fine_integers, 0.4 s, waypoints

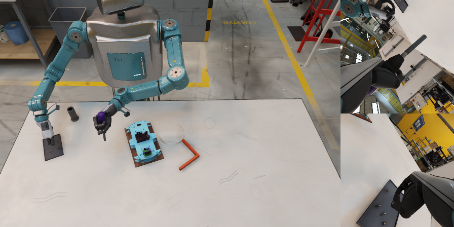R 502 -396 44, 7 -11 -99, 91 41 2, 0, tips 18 41 105, 19 54 107, 7 45 62. L 601 -67 267, 99 13 -1, -13 99 1, 0, tips 36 -64 103, 19 -36 72, 5 -35 71. Base. Camera 1229 234 1148, -64 0 -77, 1 100 -1
50179,-39597,4362,16487,25311,-738,0,1806,4098,10545,1891,5395,10714,688,4493,6229,60121,-6673,26748,-974,15741,1100,0,3575,-6411,10264,1940,-3551,7174,537,-3519,7109,0,0,0

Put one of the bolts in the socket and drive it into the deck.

49436,-35976,7616,15633,23650,-1750,26,1843,4475,10306,1959,5057,10535,685,4496,6220,56192,-7736,27239,1906,16173,-691,0,3359,-7498,9556,2135,-4654,5377,603,-4219,5162,0,0,0
